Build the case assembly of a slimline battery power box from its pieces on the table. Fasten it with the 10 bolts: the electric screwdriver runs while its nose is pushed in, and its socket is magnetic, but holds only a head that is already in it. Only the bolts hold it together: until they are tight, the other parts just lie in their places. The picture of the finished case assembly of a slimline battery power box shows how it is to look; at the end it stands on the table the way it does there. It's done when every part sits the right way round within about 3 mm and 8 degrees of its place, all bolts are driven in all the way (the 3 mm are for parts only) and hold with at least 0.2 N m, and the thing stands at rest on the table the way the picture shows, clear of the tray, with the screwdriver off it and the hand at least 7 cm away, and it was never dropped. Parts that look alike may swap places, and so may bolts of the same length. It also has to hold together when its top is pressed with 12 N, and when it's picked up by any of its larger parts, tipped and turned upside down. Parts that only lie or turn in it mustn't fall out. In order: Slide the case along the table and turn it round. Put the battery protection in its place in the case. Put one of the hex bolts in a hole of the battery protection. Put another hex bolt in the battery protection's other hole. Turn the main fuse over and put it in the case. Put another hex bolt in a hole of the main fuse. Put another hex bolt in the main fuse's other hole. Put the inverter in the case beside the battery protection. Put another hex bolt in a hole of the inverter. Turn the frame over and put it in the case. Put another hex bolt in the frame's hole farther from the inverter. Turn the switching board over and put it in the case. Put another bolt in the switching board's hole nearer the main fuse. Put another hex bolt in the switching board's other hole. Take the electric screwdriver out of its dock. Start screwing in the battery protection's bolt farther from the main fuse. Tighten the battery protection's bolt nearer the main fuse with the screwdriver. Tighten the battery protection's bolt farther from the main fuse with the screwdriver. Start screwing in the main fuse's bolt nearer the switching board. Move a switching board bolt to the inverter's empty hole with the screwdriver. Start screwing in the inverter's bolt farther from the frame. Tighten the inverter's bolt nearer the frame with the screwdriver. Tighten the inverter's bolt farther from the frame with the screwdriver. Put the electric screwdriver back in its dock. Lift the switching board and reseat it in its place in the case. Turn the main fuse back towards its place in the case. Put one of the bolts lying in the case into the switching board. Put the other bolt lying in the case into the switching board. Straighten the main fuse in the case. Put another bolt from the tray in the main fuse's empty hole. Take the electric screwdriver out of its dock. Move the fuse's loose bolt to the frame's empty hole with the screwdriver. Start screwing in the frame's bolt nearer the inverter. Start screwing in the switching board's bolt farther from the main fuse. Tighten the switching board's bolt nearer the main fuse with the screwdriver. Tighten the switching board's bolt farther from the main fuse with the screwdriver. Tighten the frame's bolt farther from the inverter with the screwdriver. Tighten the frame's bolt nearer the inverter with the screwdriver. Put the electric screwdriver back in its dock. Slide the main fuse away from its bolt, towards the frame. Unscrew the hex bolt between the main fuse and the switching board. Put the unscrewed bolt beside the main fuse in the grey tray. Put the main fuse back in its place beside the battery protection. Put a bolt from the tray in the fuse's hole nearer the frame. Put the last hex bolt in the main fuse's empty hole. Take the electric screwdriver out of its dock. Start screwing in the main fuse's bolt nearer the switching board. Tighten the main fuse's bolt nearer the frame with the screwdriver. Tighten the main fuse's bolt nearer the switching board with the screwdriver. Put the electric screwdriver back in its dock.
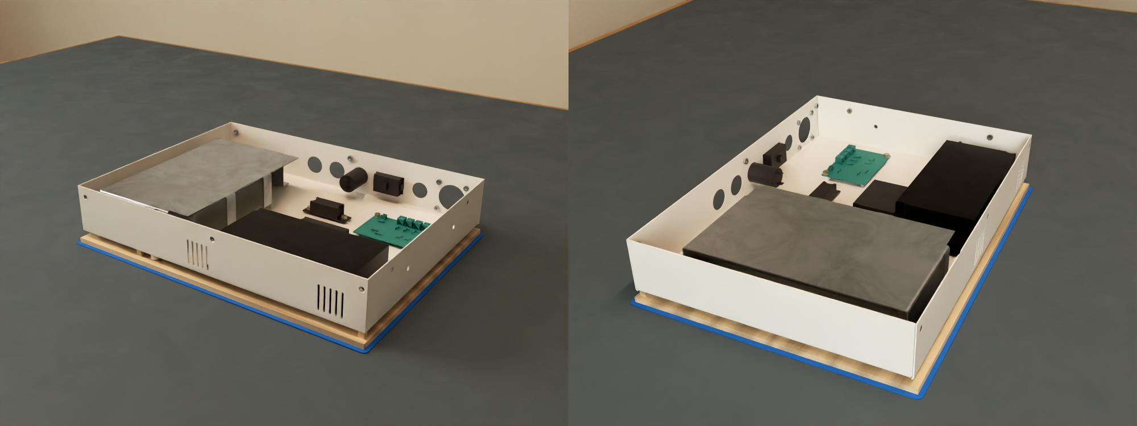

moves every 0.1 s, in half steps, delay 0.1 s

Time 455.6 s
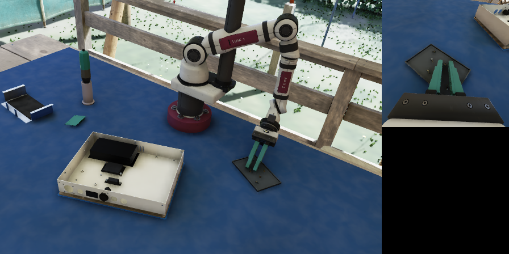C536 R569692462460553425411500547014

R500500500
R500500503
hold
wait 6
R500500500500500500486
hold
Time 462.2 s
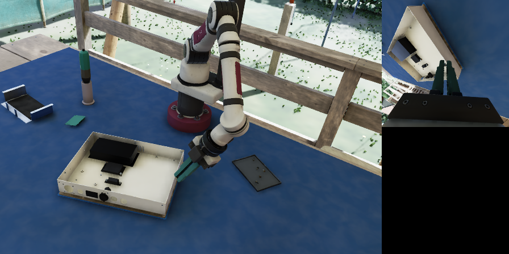C536 R508674429454588510552536422006

R449490495476558495500
R448490497478560496500
R447490498478560496500
R447490498478558496500
R447490501480558498500
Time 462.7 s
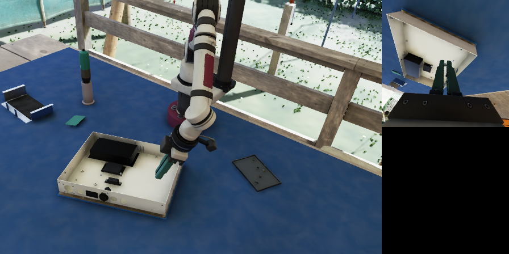C536 R493672428466593514502515401006

R450494508480558498500
R458508531483552500500
R468520554487542501500
R488526561493524500500
R506528556
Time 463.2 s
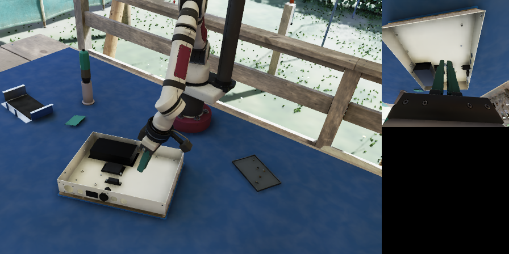C536 R482674436473596512457500410006

R509528536
R505522516501500498500
R503514507
hold
hold
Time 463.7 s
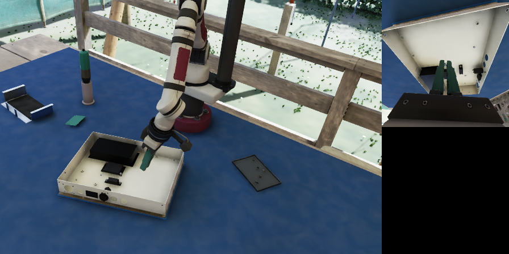C536 R484679443474596512456500410006

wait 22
R495500506499500502500
R487500515496500502500
R482500521495500504500
R481502526495500504500
R479502529495500504500
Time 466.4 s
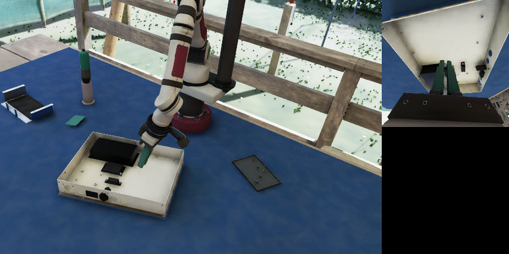C536 R481679446473596509456496410006

R478500531495500504500
R479502529495500504500
R480506528495500504500
R483516520
R491528509
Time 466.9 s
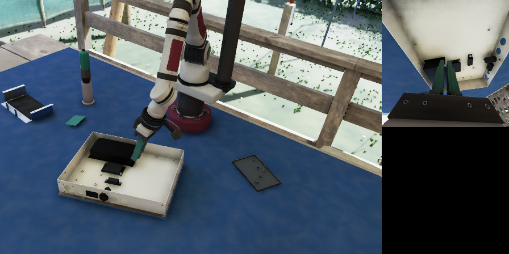C536 R475681454470595504456490411006

R498534503
R500530500
R500520500498500499500
hold
hold
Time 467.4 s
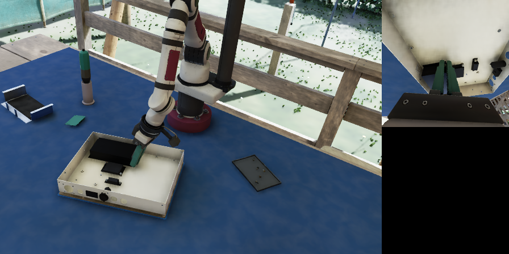C536 R475688454470595504456490411006

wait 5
R499502502
R499504502
R500506500
R500506500
R500506500
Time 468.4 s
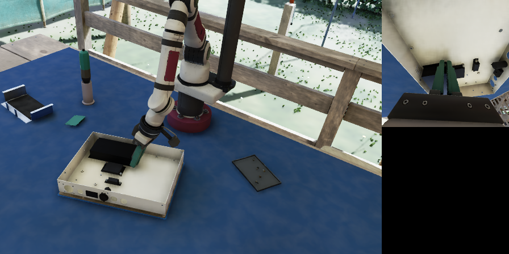C536 R474689455471595504456490411006

R500506500
R500500500
hold
hold
hold
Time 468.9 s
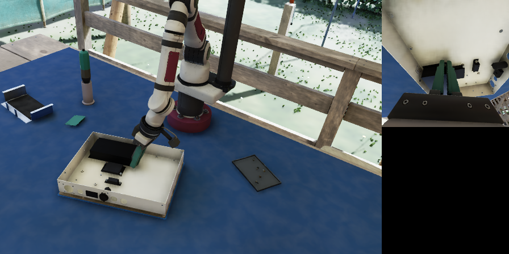C536 R475689455471595504456490411006

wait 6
R500498500
hold
R498498499
R497498500
R499502502
R500506503
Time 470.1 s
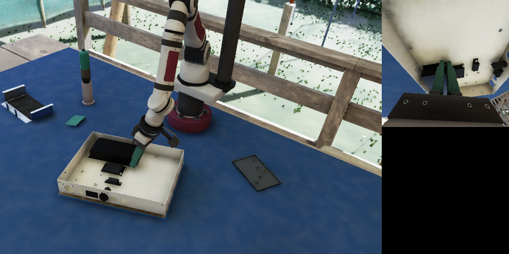C536 R474688455471595504456490411006

hold
R500502500
hold
hold
hold
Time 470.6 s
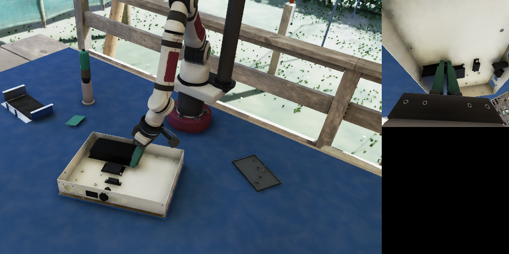C536 R474689455470595504456490411006

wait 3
R500500500
R500498500
R500496500
R500498500
R500502500
R501506498
hold
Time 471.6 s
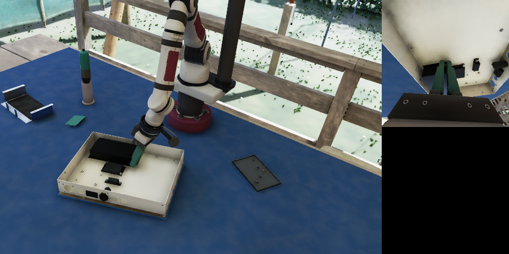C536 R474689455471595504456490411006

hold
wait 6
R500500500
R500498500
R502496501
hold
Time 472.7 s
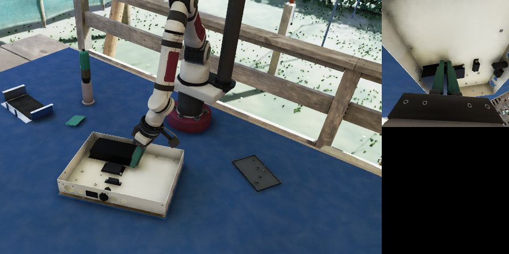C536 R474689455471595504456490411006

R500502500
R499506502
hold
hold
R500502500
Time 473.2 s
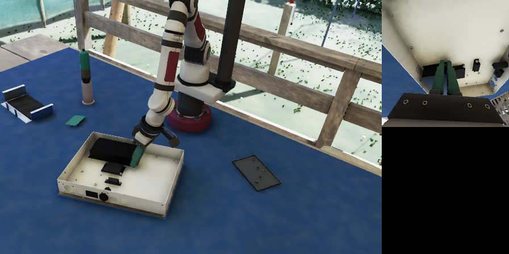C536 R474689455470595504456490411006

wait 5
R500500500
R500498500
R500496500
R501496498
R501500498
R500504500
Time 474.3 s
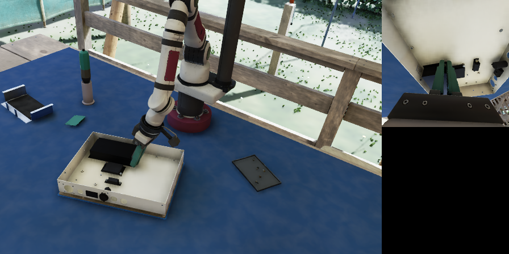C536 R475688455471595504456490411006

R500504500
hold
hold
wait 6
R500496500
hold
